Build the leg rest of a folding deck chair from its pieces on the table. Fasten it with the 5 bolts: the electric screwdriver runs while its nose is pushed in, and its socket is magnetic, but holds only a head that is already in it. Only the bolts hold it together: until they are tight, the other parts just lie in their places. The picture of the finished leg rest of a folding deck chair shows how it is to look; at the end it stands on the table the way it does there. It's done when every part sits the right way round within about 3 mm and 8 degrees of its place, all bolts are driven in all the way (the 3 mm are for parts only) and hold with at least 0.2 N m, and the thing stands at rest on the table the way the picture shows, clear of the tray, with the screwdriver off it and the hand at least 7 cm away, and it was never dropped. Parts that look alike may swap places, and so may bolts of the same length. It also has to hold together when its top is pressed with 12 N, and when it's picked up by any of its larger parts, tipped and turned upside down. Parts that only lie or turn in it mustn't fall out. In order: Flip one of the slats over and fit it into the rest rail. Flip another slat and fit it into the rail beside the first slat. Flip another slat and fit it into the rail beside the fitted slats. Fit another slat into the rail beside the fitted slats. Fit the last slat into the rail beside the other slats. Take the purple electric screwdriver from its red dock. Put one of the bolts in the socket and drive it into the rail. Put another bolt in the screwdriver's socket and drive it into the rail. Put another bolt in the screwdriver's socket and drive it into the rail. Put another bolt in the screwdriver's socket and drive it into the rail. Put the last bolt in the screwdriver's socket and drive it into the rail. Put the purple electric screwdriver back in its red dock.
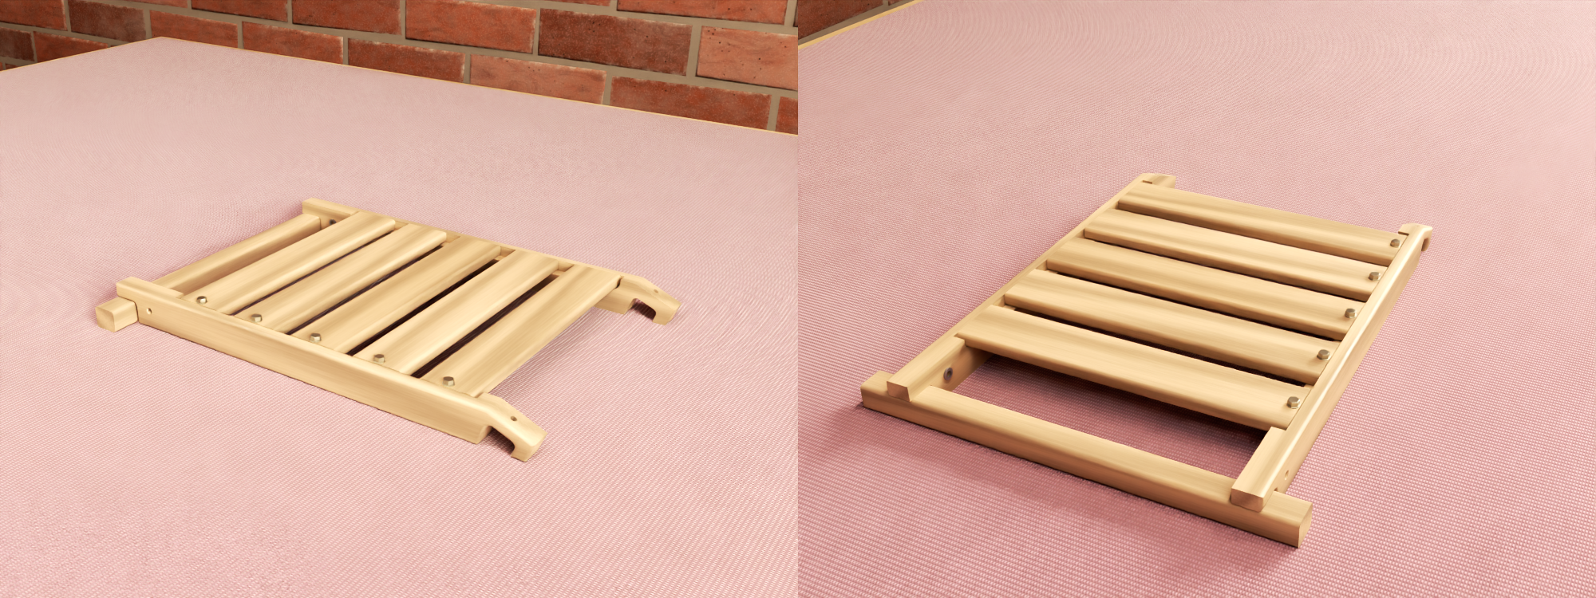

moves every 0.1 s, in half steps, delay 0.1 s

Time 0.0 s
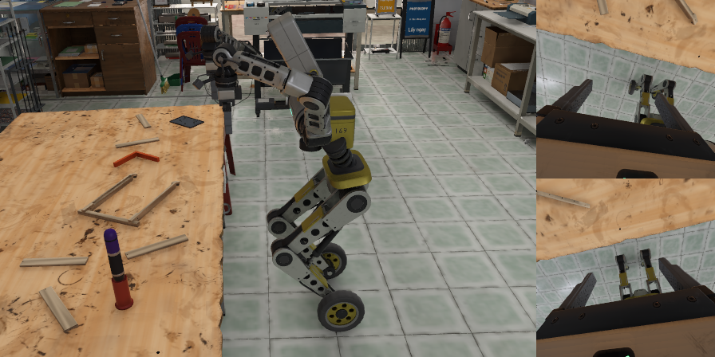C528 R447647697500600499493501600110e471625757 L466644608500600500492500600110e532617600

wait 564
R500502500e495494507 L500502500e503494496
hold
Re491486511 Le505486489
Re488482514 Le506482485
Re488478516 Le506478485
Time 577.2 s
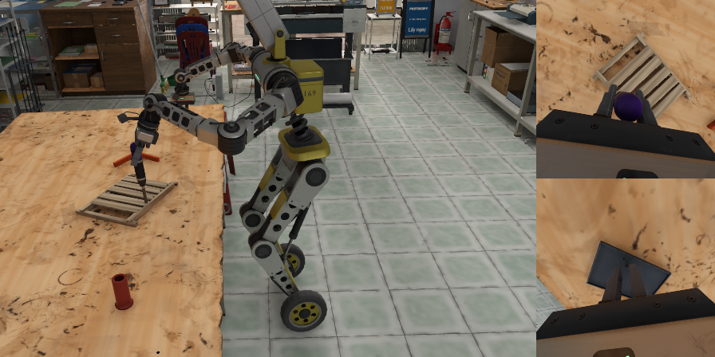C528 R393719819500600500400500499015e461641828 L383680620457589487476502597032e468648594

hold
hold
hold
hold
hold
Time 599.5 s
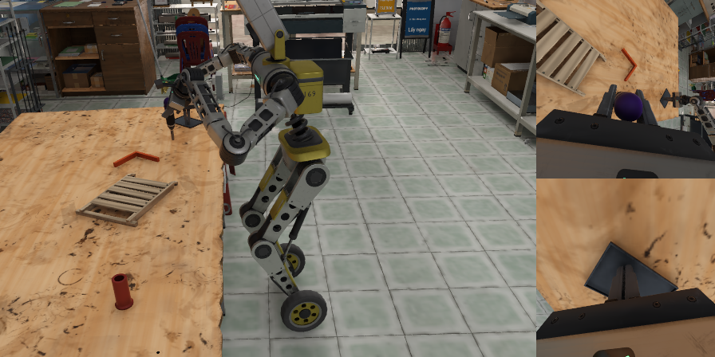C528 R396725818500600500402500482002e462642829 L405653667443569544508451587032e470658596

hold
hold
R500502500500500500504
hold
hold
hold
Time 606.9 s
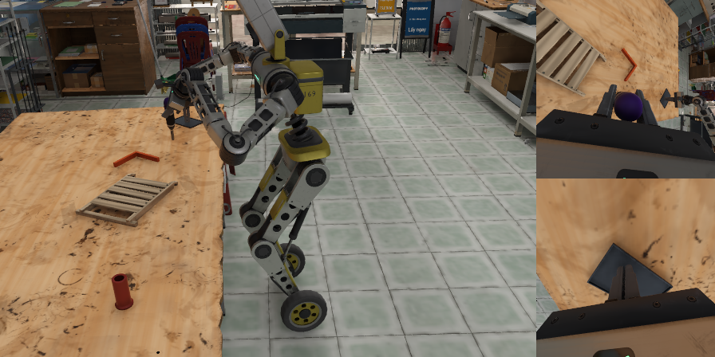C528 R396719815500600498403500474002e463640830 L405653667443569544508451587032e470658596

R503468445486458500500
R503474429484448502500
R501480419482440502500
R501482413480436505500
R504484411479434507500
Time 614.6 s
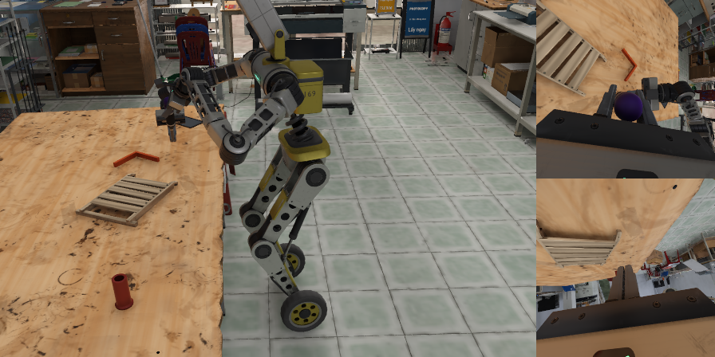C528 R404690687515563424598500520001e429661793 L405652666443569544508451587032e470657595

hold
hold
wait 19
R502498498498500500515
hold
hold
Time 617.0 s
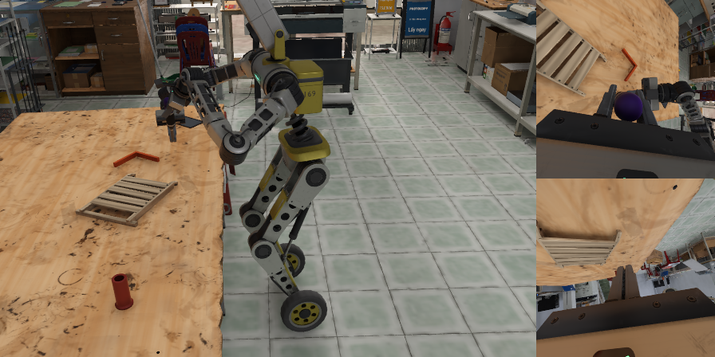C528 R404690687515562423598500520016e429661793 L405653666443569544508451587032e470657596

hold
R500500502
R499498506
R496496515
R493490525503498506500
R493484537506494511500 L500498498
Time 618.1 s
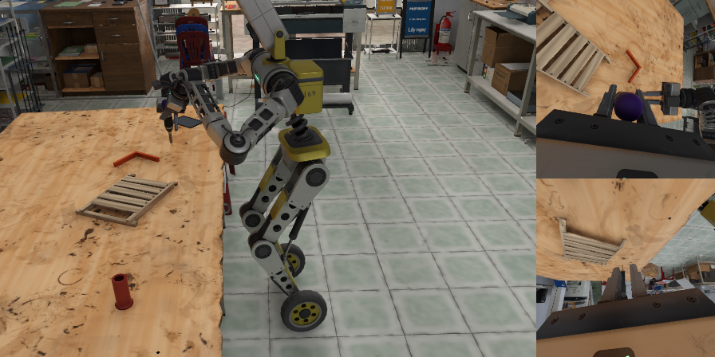C528 R402682705507574433591524535016e433652805 L402654661443573539504455589032e471656594

R490466578529464551500 L467514422481488490500
R490464578533462550500 L462518412479486491500
R491462582535460548500 L457522407477484491500
R493460582536458546500 L459520405477482491500
R493460582538458543500 L461516404477482491500
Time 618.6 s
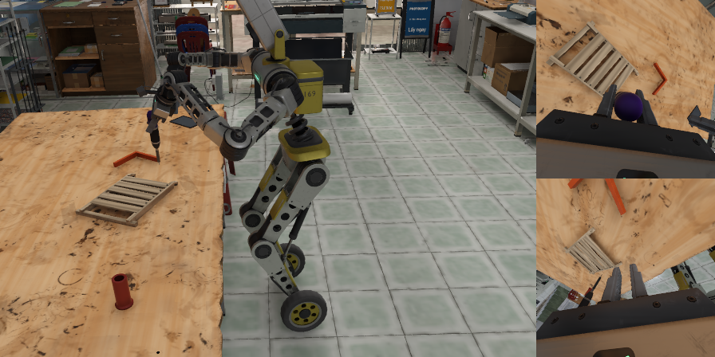C528 R399673727488589456555543572016e438641813 L392659638447583517489474596032e471651593

R492460580539458539500 L463516404477484493500
R490462580541458537500 L466520410477484493500
R490462578543458533500 L472522423481486494500
R492462576542462529500e525474521 L478524440485490496500
R494466563535468524500 L484526456488492498500
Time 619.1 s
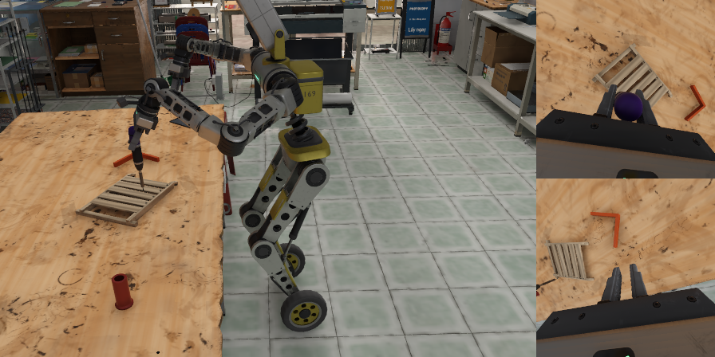C528 R397663746469593479512525596016e444636818 L384665616452587494475493597032e469649593

R498474549529474518500 L488528469492494499500
R498482533522482511500 L494528485496498499500
R497488521513490506500 L497522494
R497494510506496503500 L500512500
L500508502
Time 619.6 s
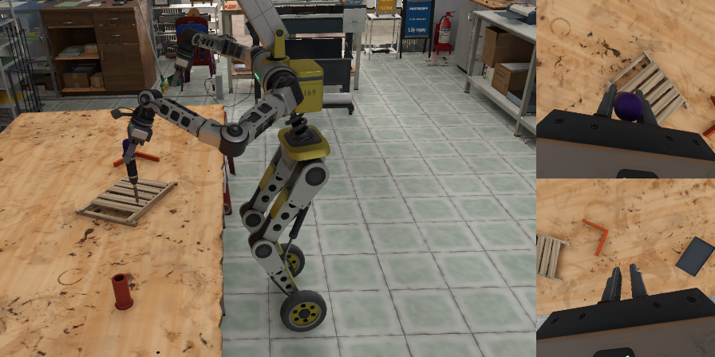C528 R396657758458591494489502599016e448632822 L381672609454588487472500596032e470650594

hold
hold
hold
hold
hold
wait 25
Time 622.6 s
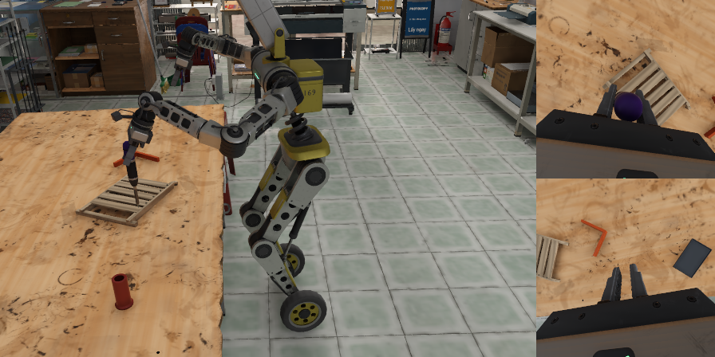C528 R396656758458591495489500599016e448632822 L381673609454588487472500596032e470650594

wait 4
L500500500
L500504500
L500508500
L502508502
L502506502
L502504502
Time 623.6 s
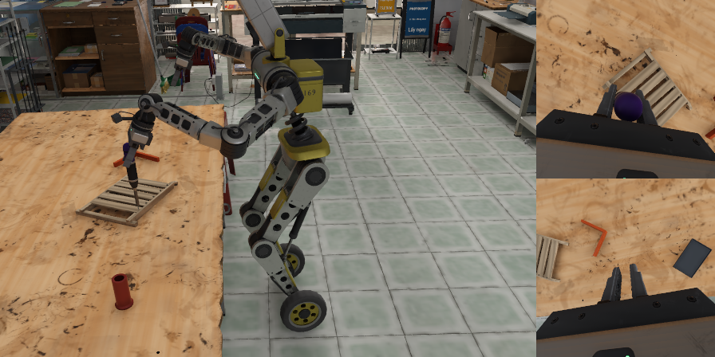C528 R396656758458591495488500599016e448632822 L381675609454588487472500596032e470651594

L500504500
L500504500
L500504500
hold
L502502502
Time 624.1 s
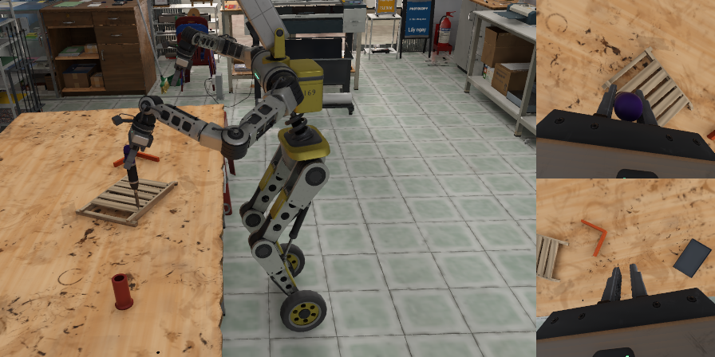C528 R396656758458591495489500599016e448632822 L381677609454588487472500596032e471652594

hold
L500498500
hold
hold
L500500502
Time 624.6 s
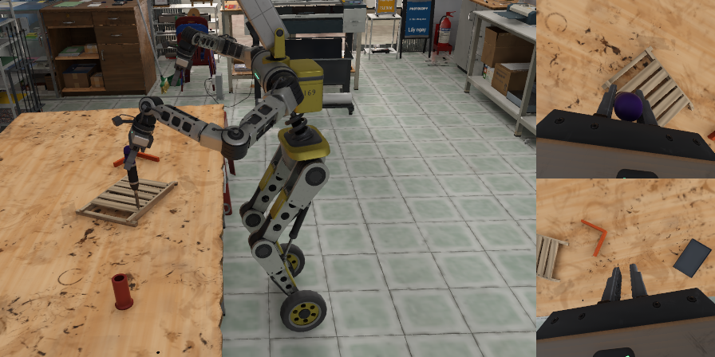C528 R396656758458591495488500599016e448632822 L381677609454588487472500596032e471652594

L500502500
hold
L502500500
hold
hold
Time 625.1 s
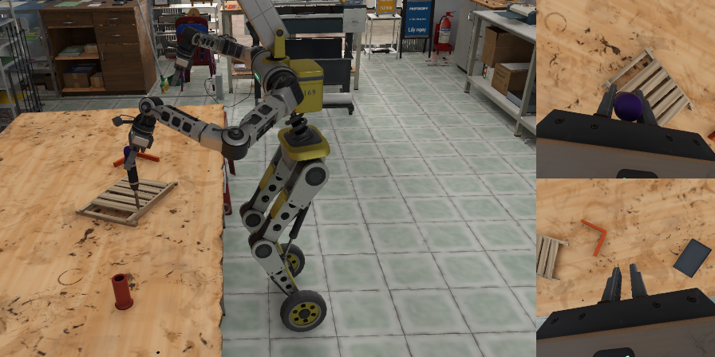C528 R396656758458591495488501599016e448632822 L381678609453587487472500596032e471652594

L500500500
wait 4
L498502502498500498500
L494504503497500496500
L494506501497500496500
L496508499499500496500
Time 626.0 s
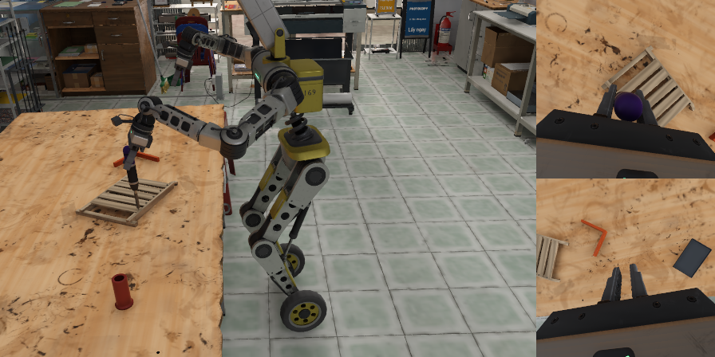C528 R396656759458591495489501599016e448632822 L380678610455588486472501596032e470652594

L496510499499500496500
L498512500
L498512500
hold
hold
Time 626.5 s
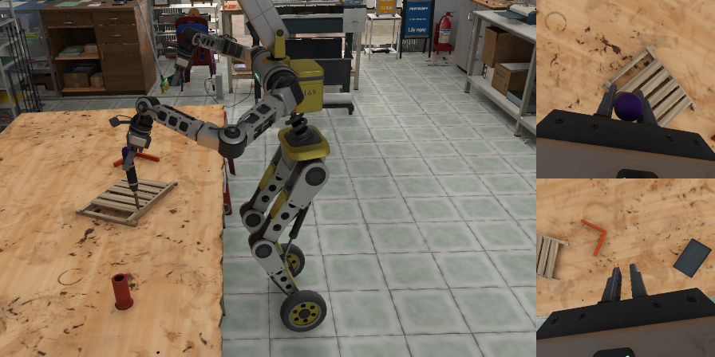C528 R396656759458591495488501599016e448632822 L379679610457589485472502596032e468652596

hold
hold
hold
hold
hold
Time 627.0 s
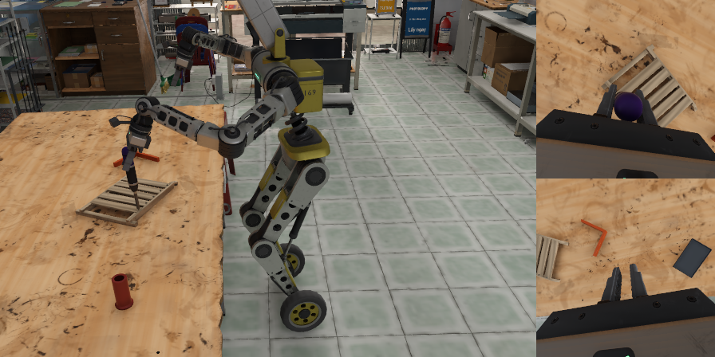C528 R396656759458591495489501599016e448632822 L379679610457589485472502596032e468652596

hold
hold
hold
hold
hold
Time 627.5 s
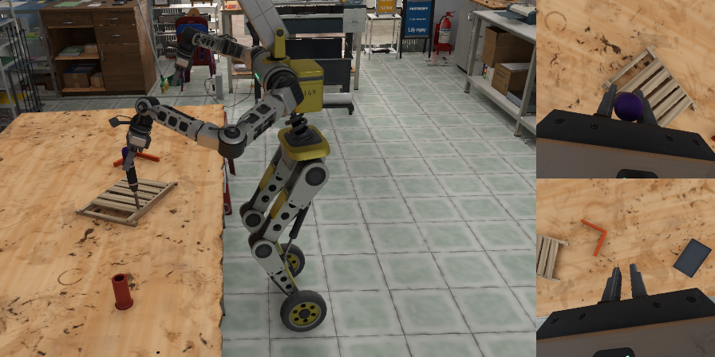C528 R396656759458591495489501599016e448632822 L379679610457589485472502596032e468652596

hold
L500506498
L500502498
L500498498
L500498498
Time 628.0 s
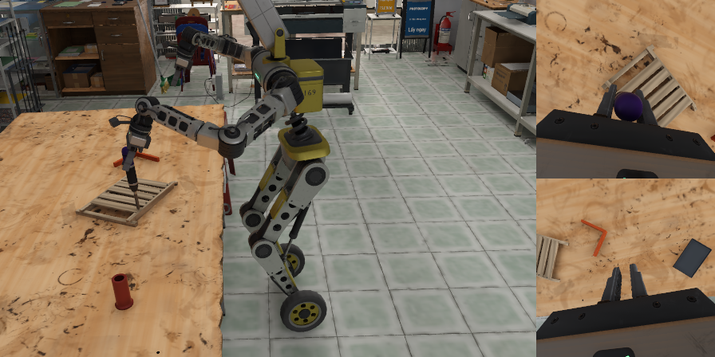C528 R396656759458591495489501599016e448632822 L379679610457589485472502596032e468652596

L500498498
hold
hold
hold
hold
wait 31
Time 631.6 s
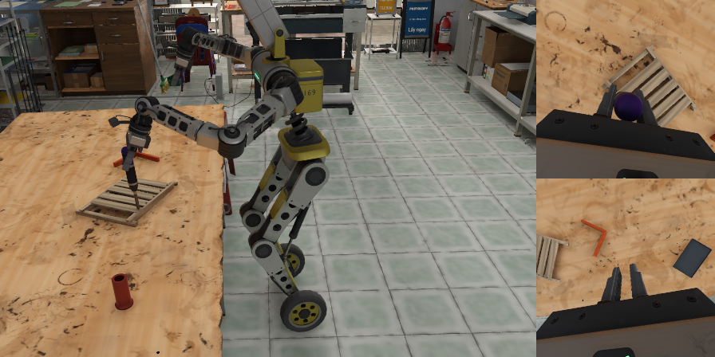C528 R396656758458591495489501599016e448632822 L379679609457589486472502596032e468652596

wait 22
L500502500
L498508500
L498516500
L498518500
L498516500
hold
L496512501
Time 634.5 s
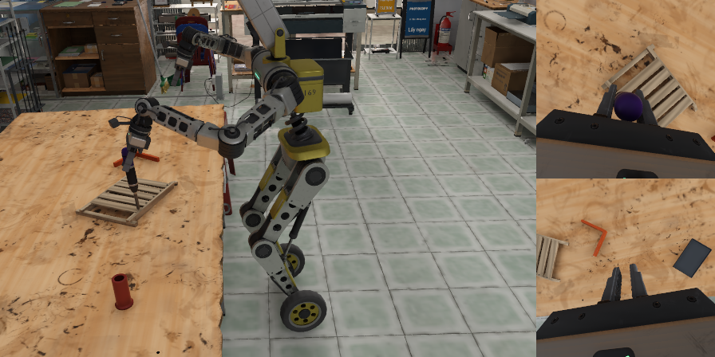C528 R396656759458590495488501599016e448632822 L379680609457589485472502596032e468652596

hold
hold
hold
hold
Le501520506
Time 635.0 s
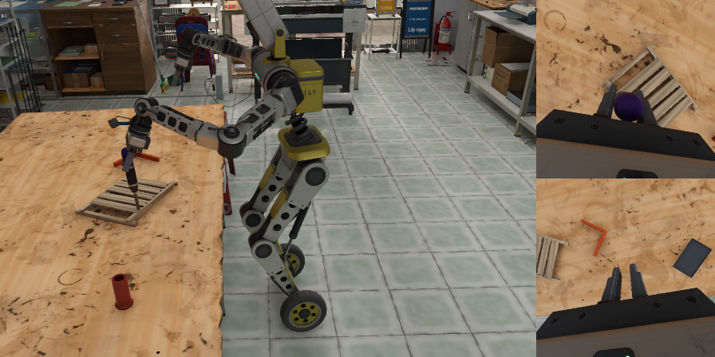C528 R396656759458591495489501599016e448632822 L379680610458589485472502596032e467652596

hold
hold
L498512500
hold
hold
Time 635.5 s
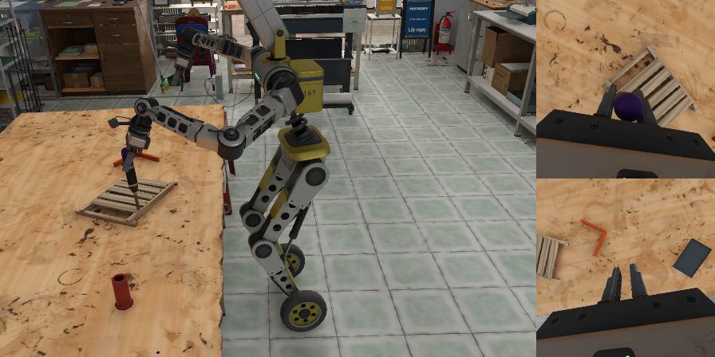C528 R396656759458590495489501599016e448632822 L379680610458589485472502596032e467654597

hold
L498512500
hold
L498514500
hold
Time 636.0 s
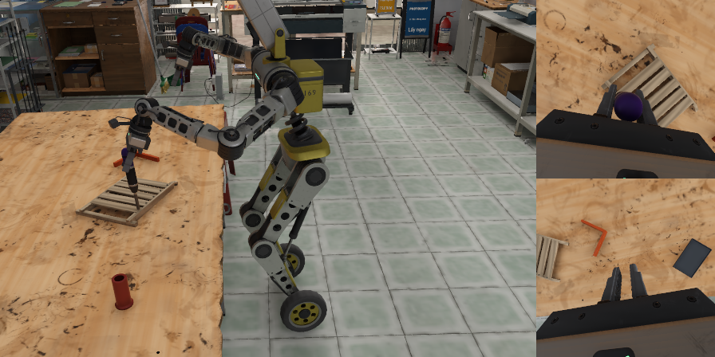C528 R396656759458590495488501599016e448632822 L379680610458589485471502596032e467654597

hold
hold
hold
hold
hold
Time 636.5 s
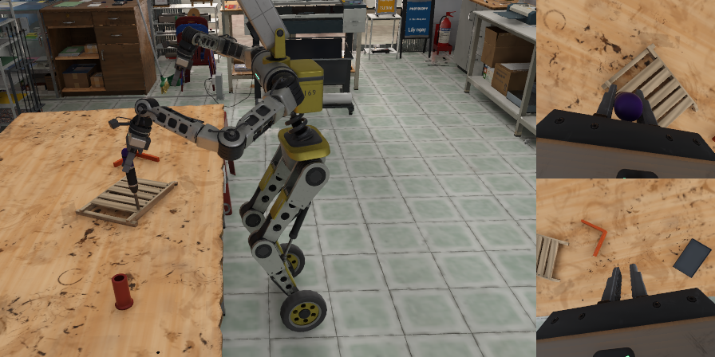C528 R396656759458591495488501599016e448632822 L379680610457589485472502596032e467654597

hold
hold
hold
hold
hold
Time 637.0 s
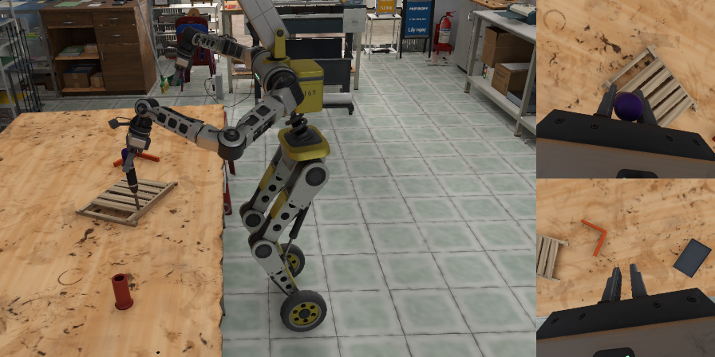C528 R396656759458591495488501599016e448632822 L379680610457589485471502596032e467654597

hold
hold
hold
hold
hold
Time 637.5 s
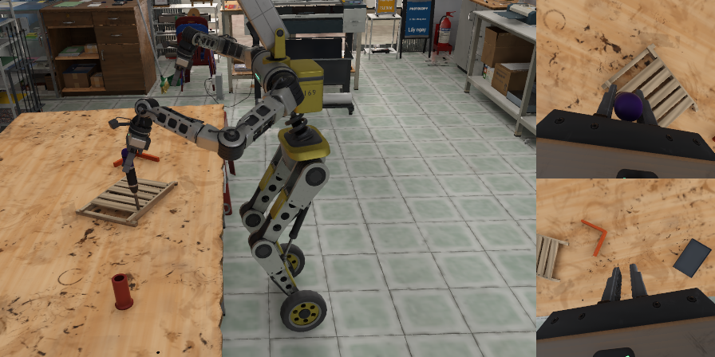C528 R396656759458591495488501599016e448632822 L379680610458589485471502596032e467654597

Le494550529
hold
hold
L498510498500500502500
hold
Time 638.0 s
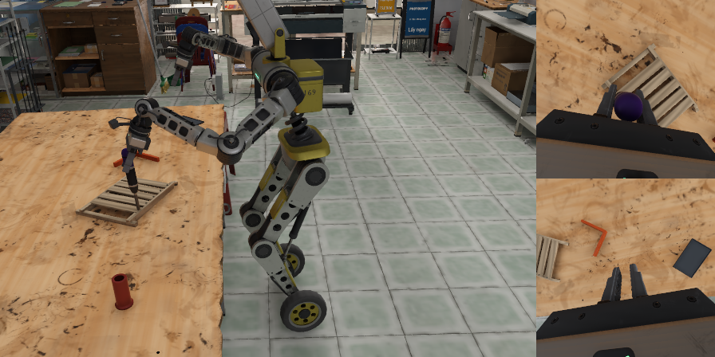C528 R396656759458591495488501599016e448632822 L379680610458589485470502595032e466660601

hold
L498512500
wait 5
Le503516508
hold
L498514500
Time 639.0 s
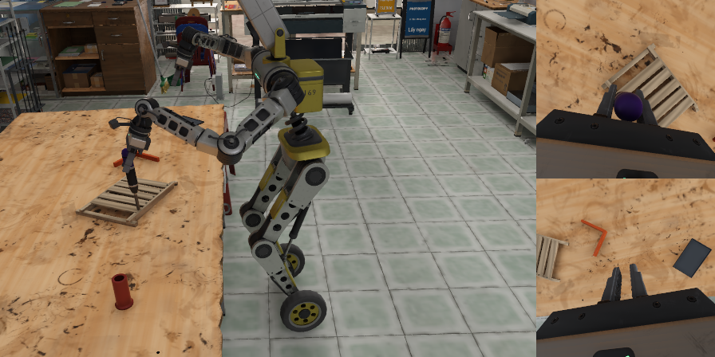C528 R396656759458590495488501599016e448632822 L379680610458589485471503596032e466661601

hold
hold
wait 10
L496514501
hold
hold
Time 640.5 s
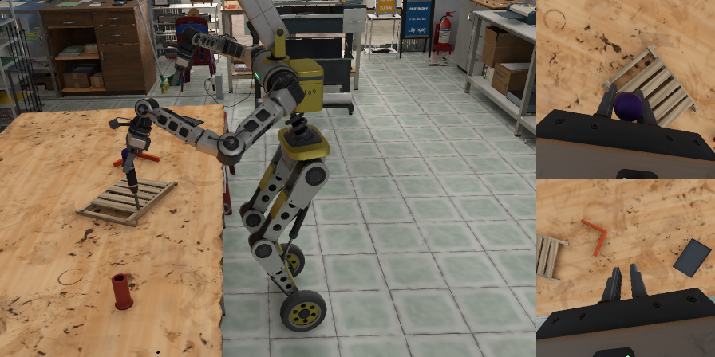C528 R396656759458590495489501599016e448632822 L379681610458589485471503596032e466661602

hold
hold
hold
hold
hold
hold
hold
hold
hold
hold
hold
hold
hold
hold
hold
hold
hold
hold
hold
hold
hold
hold
hold
hold
hold
hold
hold
L498514498
hold
hold
L498514500
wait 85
L498510500
L498508498501500504500
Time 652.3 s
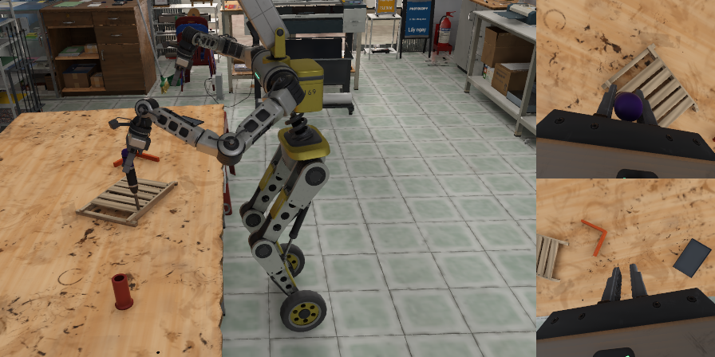C528 R396656759458590495488501599016e448632822 L379680610458589485471503596032e466661602

L501504494505500505500
L506502487509500509500
L515502478516500514500
L520504471521500519500
L524508469523500521500
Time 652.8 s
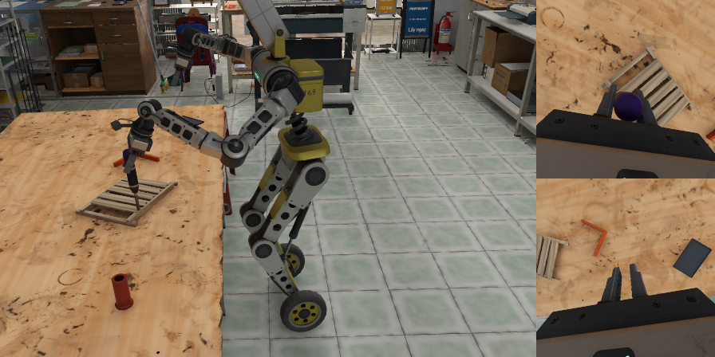C528 R396656759458591495488501599016e448632822 L381680607453588491471494596032e470663599

L524510469523500521500
L526512466523500521500
L524514467523500519500
L522516469523500519500
L519516473518498516500
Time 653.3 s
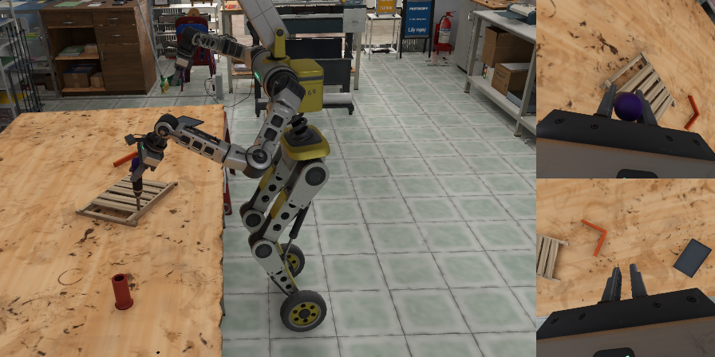C528 R396656758458591495488501599016e448632822 L388681598438577511475468591032e488668592

L514512482512498513500
L507508489507498507500
L501504496
L500498498
L500488500
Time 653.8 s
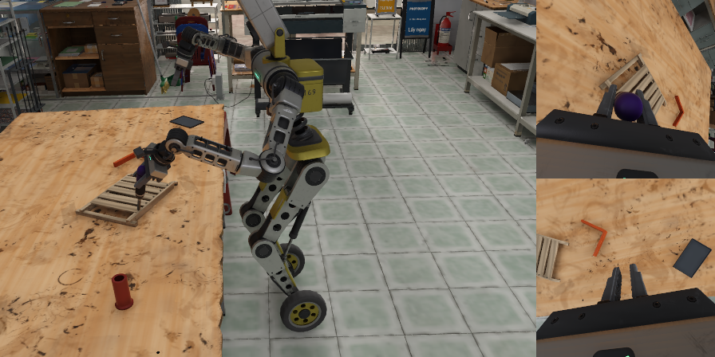C528 R396656758458591495489501599016e448632822 L392683593431570519478455587032e496671590

L500476502
L503464506
L507456507
L509452509
L511452511
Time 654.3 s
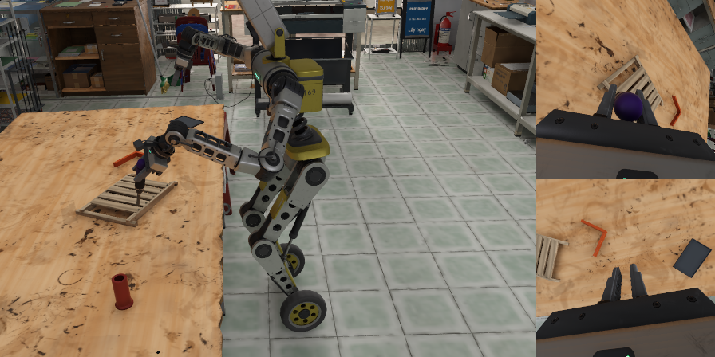C528 R396656758458591495489500599016e448632822 L392675594431570518478456587032e495668589

L512456513
L512464513
L511474509
L509484505
L504492503
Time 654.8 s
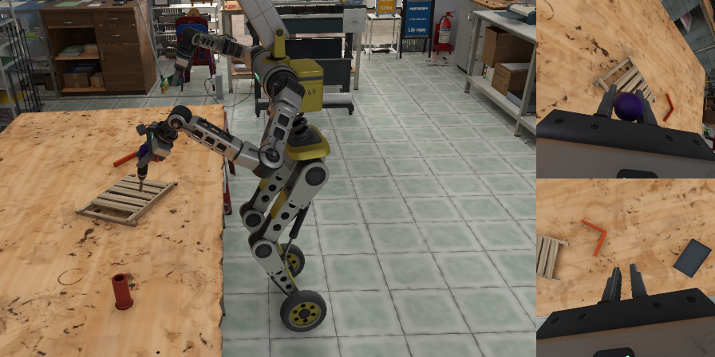C528 R396656758458591495488500599016e448632822 L395667597431570518478456587032e495665587

L500496502
hold
hold
hold
hold
R503500504 L498498502500502500500 B500500495
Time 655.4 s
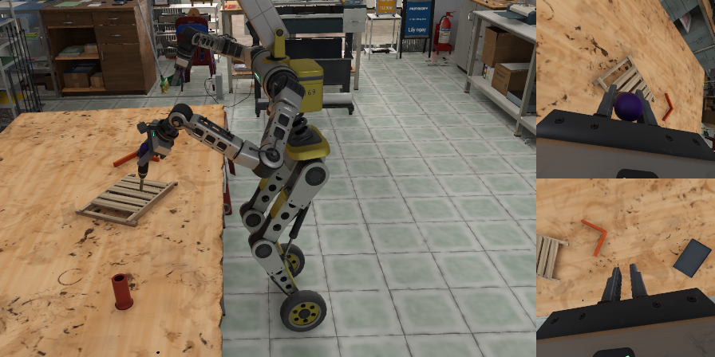C528 R396656758458591495488500599016e448632822 L396666597431570518478456587032e495665587

R506500511500502500500 L489498511500504500500 B500500485
R511500525500506500500 L479498527500506502500 B500500474
R515500534500508500500 L471498538500508500500 B500500463
R519500536500508500500 L469496540502508500500 B500500454
R521500536500508500500 L471498542502508500500 B500500445
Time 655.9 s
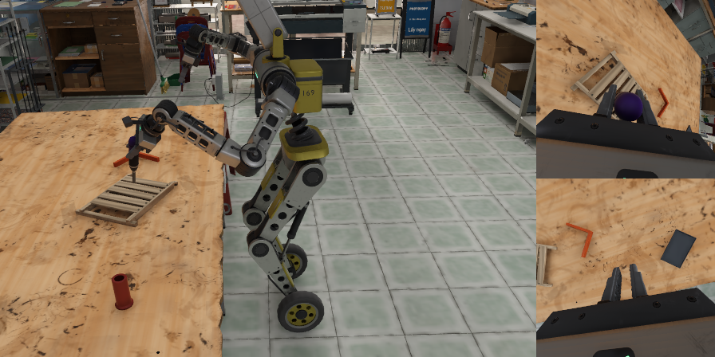C528 R404656774457591500502500600016e461632829 L381666615434570528490456589032e482666591

R520500532500508500500 L475498540500508502500 B500500438
R520500526500508500500 L481498537500508502500 B500500432
R519500522500508500500 L486496534500506500500 B500500427
R518500518500506500500 L490498530500506500500 B500500423
R516500514500504500500 L493498523 B500500421
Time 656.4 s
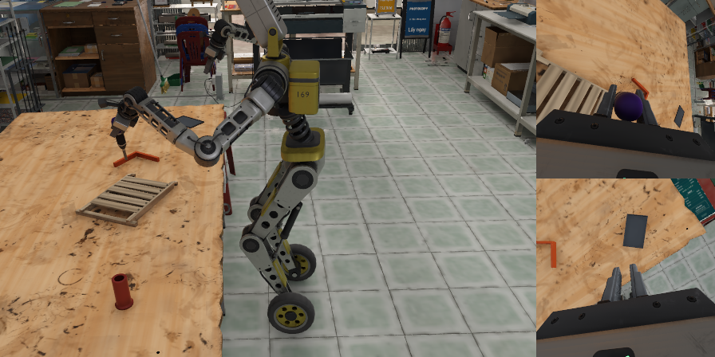C528 R430656805460590514534500594016e500631839 L358666661446570547519456588032e447666609

R511500509 L498498516 B500500420
R506500503500502500500 L499496508502502500500 B500500421
L500496500 B500500424
R496500497500500500500 L501498492500500500500 B500500428
R489500495500498500500 L502498484500496502500 B500500433
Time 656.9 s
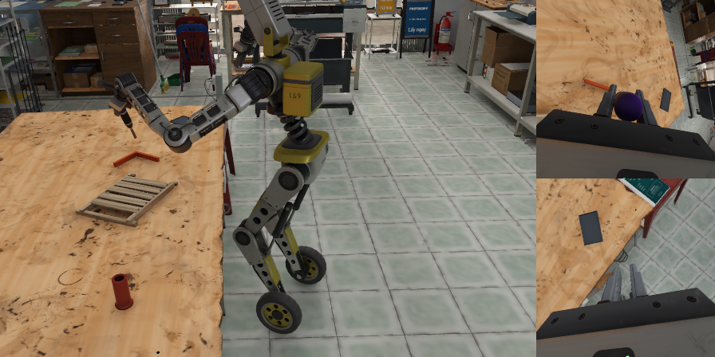C528 R464656827466590526561501579016e543631837 L351666712464570562545455577032e420666636

R485500494500496500500 L501498478 B500500439
R479500493500494500500 L498498470500496500500 B500500447
R473500492500494500500 L497498464500494500500 B500500456
R468500490500492500500 L494498456502492500500 B500500466
R464500489500492500500 L494498452502492500500 B500500476
